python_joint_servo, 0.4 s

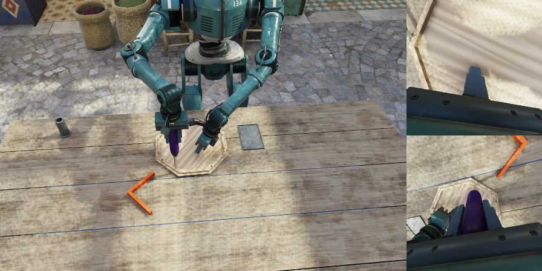R joints 81 28 -73 59 -104 97 29, 601 -230 204, 0 -1 -100, -1 -100 1, 33. L joints 73 -10 -108 41 -72 52 -76, 515 -134 24, -2 -38 -93, -87 47 -17, 0. Torso joints 405. Base. Camera 1358 -194 1064, -66 6 -75, 9 100 0
right.servo_j([1.409, 0.484, -1.266, 1.024, -1.816, 1.692, 0.508])
right.gripper.move(0.033)
left.servo_j([1.281, -0.176, -1.883, 0.713, -1.260, 0.911, -1.324])
left.gripper.move(0.000)
torso.move(0.405)
base.move(0.000, 0.000, 0.000)

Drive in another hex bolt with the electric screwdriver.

right.servo_j([1.407, 0.477, -1.269, 1.008, -1.818, 1.691, 0.499])
right.gripper.move(0.000)
left.servo_j([1.273, -0.180, -1.885, 0.700, -1.262, 0.907, -1.331])
